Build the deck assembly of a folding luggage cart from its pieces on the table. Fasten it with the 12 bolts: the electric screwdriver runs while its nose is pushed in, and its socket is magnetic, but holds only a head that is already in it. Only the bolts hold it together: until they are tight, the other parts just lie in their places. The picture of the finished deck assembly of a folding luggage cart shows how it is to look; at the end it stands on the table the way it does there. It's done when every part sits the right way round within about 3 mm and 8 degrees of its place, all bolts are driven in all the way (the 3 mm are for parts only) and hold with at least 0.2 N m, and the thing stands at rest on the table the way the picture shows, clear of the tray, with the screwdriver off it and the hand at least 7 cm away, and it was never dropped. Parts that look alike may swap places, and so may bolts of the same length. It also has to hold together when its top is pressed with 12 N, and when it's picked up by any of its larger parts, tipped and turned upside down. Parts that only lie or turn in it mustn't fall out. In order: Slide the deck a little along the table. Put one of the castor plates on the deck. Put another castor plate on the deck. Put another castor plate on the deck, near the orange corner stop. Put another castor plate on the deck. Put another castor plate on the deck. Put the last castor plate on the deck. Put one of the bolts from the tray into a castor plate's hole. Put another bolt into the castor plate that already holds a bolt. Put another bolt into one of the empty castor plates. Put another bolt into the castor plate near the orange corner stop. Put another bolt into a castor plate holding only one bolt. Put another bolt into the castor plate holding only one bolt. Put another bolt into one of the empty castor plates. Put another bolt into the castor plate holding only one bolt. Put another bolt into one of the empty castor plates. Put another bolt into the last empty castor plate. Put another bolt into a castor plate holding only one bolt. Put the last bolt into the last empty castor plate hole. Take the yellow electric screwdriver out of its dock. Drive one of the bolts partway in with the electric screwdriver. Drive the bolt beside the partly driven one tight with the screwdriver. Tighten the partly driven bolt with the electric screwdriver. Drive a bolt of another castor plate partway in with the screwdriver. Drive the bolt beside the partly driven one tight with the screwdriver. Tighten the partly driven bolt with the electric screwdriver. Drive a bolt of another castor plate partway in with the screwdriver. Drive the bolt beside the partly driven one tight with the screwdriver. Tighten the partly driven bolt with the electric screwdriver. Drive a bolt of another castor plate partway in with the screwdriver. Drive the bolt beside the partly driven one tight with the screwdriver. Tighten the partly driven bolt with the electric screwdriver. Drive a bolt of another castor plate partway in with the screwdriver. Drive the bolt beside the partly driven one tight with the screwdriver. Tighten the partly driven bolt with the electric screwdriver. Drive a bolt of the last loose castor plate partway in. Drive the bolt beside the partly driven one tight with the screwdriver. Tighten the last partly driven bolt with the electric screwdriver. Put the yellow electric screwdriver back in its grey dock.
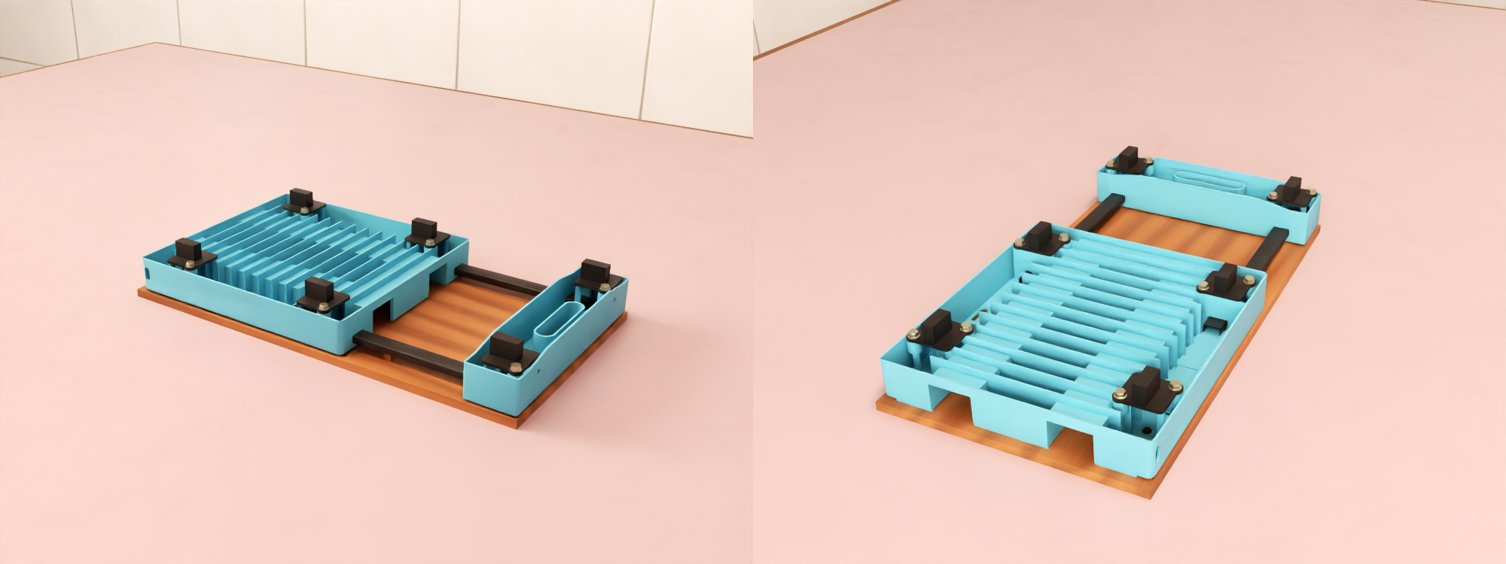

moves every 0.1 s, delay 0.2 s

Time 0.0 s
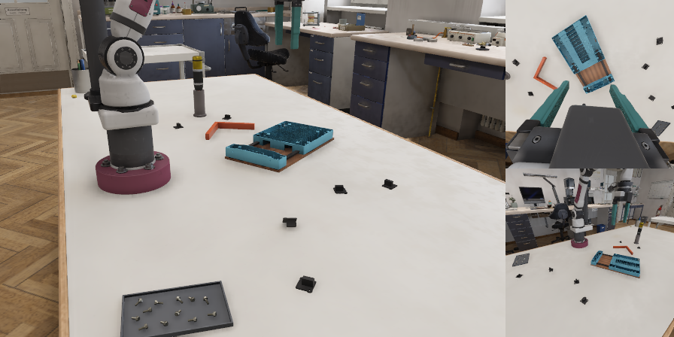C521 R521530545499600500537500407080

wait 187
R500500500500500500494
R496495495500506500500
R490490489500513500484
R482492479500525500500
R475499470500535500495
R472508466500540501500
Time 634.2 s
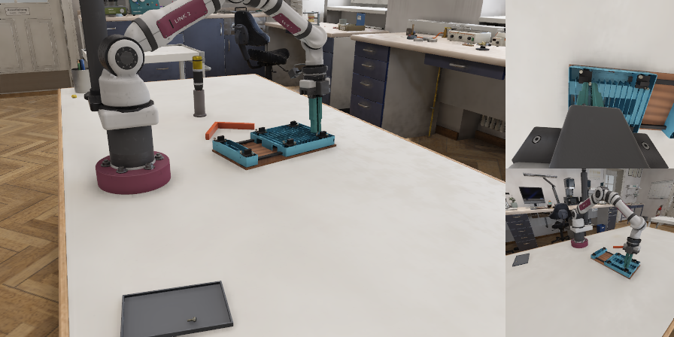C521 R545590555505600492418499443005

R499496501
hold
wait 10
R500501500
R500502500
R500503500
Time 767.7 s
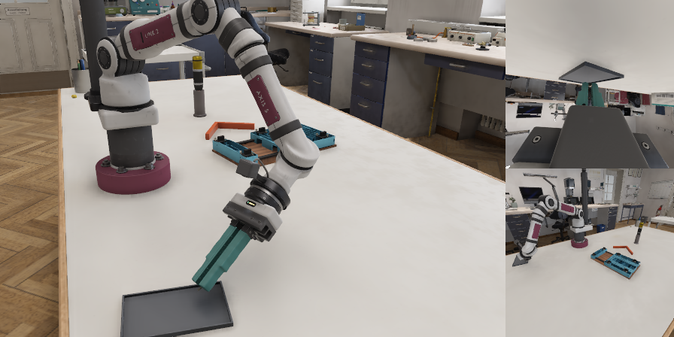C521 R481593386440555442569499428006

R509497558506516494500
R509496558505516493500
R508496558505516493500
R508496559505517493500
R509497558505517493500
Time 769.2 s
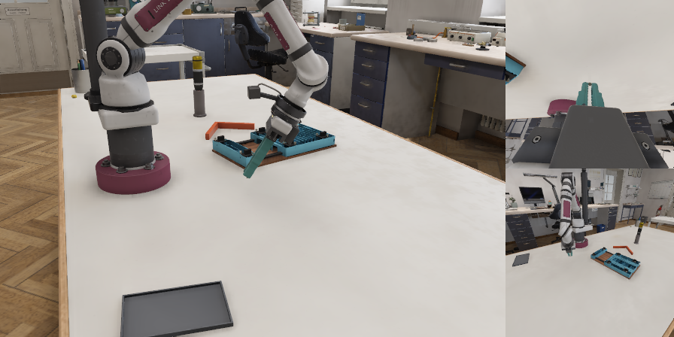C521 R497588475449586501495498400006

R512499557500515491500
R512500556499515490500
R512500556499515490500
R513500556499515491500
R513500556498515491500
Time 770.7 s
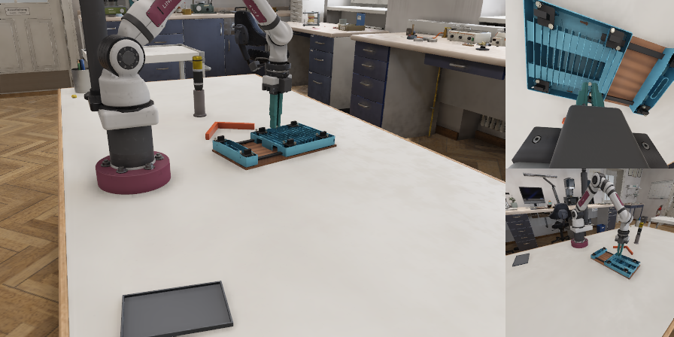C521 R515588558496600502429498429006

R507503533496509495500
R504503518498505497500
R502501508
hold
R500500501501500499500
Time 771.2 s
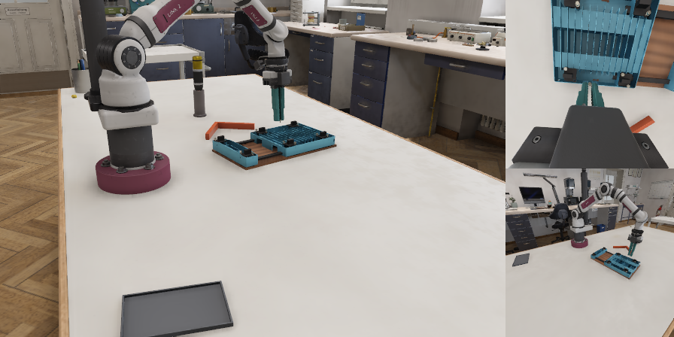C521 R519588578504600492417499444006

hold
hold
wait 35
R501500500
R506501503
R511502507
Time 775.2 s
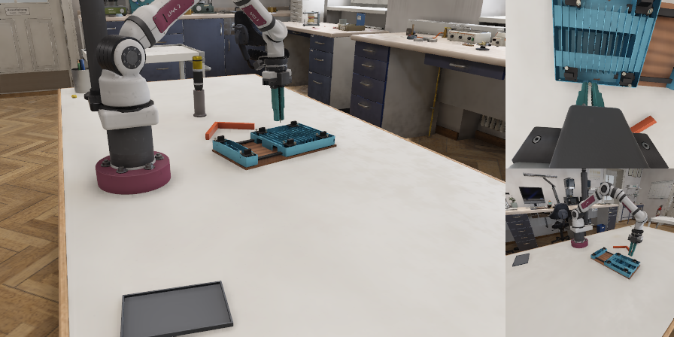C521 R520588578505600493417500444006

R514502509
R514503509
R509503506500500500500
R504503502
hold
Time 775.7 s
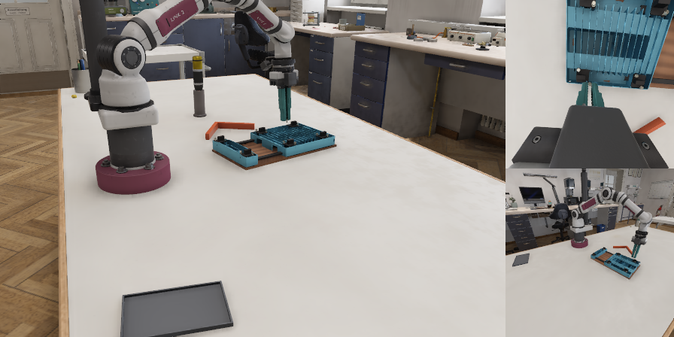C521 R525589582505600492417499444006

hold
hold
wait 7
R500501500
hold
R500502501
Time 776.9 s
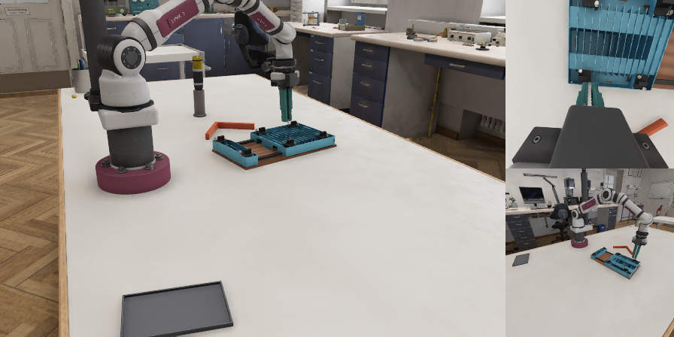C521 R526590582505600492417500444006

hold
hold
R500501500
hold
R500502500
hold
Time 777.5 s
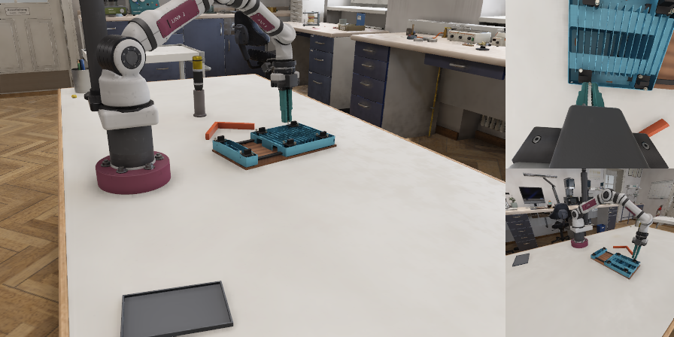C521 R526591582505600492417500444006

hold
R500501500
hold
R500501501
R500501501
R500501500
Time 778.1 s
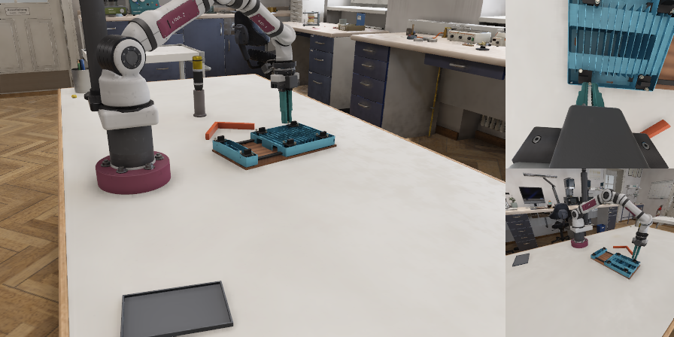C521 R526592582505600492417500444006

R500501500
R500501500
R500501501
R500501500
hold
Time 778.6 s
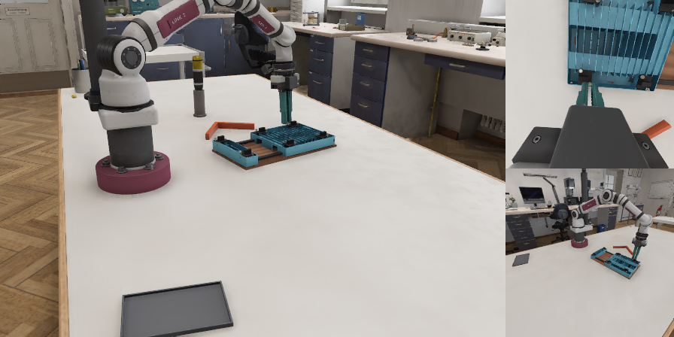C521 R526592582505600492417500444006

R500500500
hold
hold
hold
hold
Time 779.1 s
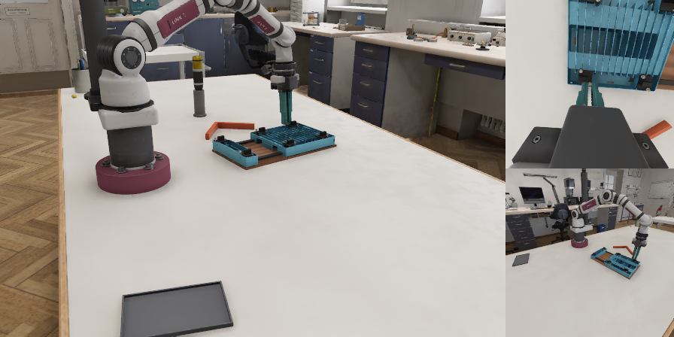C521 R526592583505600492417500444006

hold
hold
hold
hold
R500501500
hold
R500501500
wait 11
R500501499
hold
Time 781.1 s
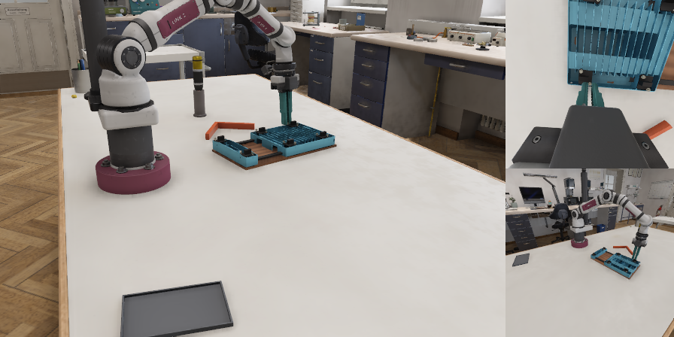C521 R526593583505600492417500444006

R501501499
hold
hold
hold
hold
